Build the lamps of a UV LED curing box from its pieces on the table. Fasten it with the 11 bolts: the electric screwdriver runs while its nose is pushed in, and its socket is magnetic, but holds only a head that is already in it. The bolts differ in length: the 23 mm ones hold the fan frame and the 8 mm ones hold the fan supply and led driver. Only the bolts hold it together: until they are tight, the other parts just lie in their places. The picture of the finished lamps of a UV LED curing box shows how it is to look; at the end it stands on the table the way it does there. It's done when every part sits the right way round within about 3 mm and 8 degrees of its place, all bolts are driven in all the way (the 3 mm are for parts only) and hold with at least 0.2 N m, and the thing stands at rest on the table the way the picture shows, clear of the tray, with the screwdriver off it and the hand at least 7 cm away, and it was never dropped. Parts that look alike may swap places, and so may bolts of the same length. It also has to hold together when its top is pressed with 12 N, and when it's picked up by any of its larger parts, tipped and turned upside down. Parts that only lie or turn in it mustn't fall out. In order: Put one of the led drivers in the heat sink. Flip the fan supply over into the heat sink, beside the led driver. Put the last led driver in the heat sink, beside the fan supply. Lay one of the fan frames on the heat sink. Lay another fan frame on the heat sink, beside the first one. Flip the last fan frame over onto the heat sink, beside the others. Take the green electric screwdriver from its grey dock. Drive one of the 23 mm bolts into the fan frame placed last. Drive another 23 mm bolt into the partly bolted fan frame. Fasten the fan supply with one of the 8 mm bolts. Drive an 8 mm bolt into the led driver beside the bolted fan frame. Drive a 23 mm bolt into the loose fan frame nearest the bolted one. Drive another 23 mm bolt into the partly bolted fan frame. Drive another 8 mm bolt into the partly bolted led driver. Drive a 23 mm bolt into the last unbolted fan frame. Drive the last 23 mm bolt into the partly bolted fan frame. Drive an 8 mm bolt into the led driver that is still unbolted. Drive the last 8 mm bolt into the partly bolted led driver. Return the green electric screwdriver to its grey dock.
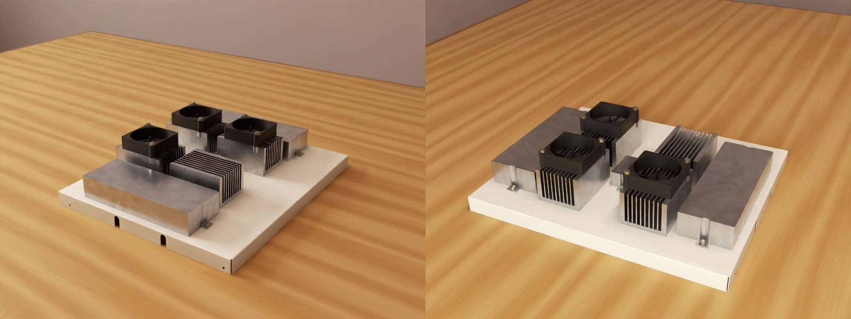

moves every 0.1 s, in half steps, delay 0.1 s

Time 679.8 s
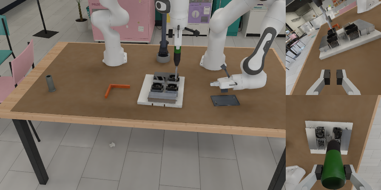C536 R538654575502600500486501401037e454575657 L588709563403517514521546586011e672605620

R399500519 L503502497464508492500
R403500518 L501502497464508492500
R421502516 L501504497464508492500
R443504511 L501504496466510492500
R468504506 L503504495466510492500
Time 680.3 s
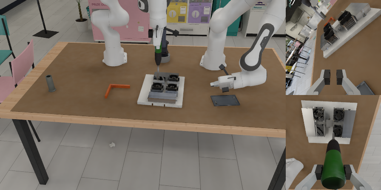C536 R513655580502600500486501401037e450570677 L589710562405528514530570564011e671602622

R486502502500500500500 L503504495466512492500
R496500501 L503504495466512492500
R500498500 L503502495466512492500e503496510
L503502497466512492500
L501502497466514492500
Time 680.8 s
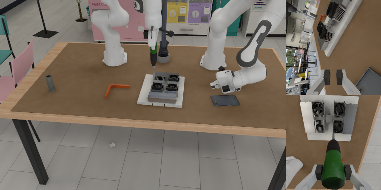C536 R508656580502600500485501401037e450569680 L590711561409540513542584535011e671601623

L503502495466516492500
L503502495466516492500
L503504495468518491500
L501504496469518493500
L502504493469518493500
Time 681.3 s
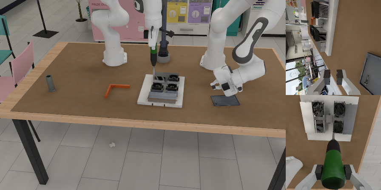C536 R509656580502600500486501401037e450569680 L590711560415550513551586501011e670599624

L502504493469518493500
L502504493470520491500
L503504495470520491500
L503502495470520492500
L505502494470522492500
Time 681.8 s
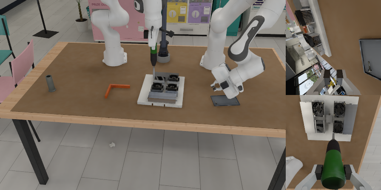C536 R509656580502600500486501401037e450569680 L591712558421560512554578467011e669598624

L503504495470522492500
L502504493472522492500
L503504495472524492500
L502502493472524490500
L503502495474524491500
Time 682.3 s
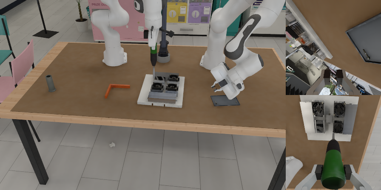C536 R509656580502600500486501401037e450569680 L591713557428568510549561437011e668597624

L502502493474526491500
L504504492474526491500
L502504493474526491500
L503502495476526491500
L501502496476528491500
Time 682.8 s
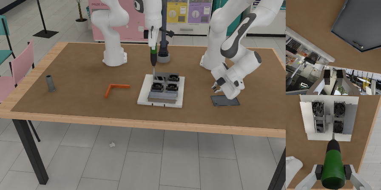C536 R509656580502600500486501401037e450569680 L592714555436576509535539415011e665595623

L503502495476528491500
L503504497478528490500
L503504497478528490500
L503504495478530490500
L503502495480530489500
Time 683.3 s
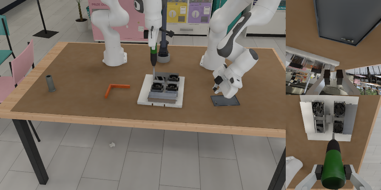C536 R509656580502600500486501401037e450569680 L593715554445583508513517402011e662593622

L503502497482530489500
L503502497482530491500
L503504497482532491500
L503504497482532491500
L501502497482532489500
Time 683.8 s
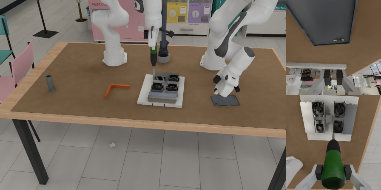C536 R509656580502600500486501401037e450569680 L594715553455589507485500401011e658591621

L503502497484532488500
L501502497484532490500
L501502497486532490500
L503502497486534490500
L503502497486534490500
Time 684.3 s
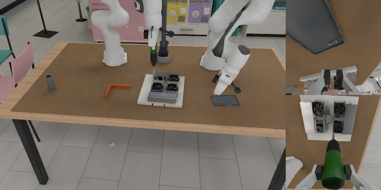C536 R509656580501600500486501401037e450569680 L594716552466594505456489411011e653589620

L504502499488534489500
L503502497488534489500
L503502497490534488500
L502502499490534488500
L502502499490534488500
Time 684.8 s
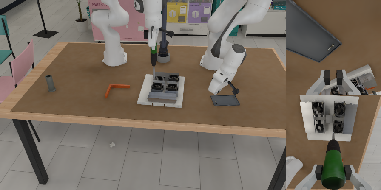C536 R509656580501600500486501401037e450569680 L595717552477597504429485431011e649587619

L504502499492534488500
L504502499492534488500
L502502499493536490500
L504502499495536489500
L504502499496534489500
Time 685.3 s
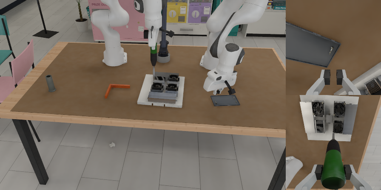C536 R509656580502600500486501401037e450569680 L596717551488599502409490459011e645586618

L504504499496534489500
L503510497496530489500
L503516497497524490500
L502524499498516494500
L500524500499510496500
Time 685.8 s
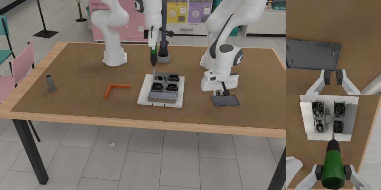C536 R509656580502600500486501401037e450569680 L597720551498600501401498487011e643586616

L498516501
hold
hold
hold
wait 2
L500504500
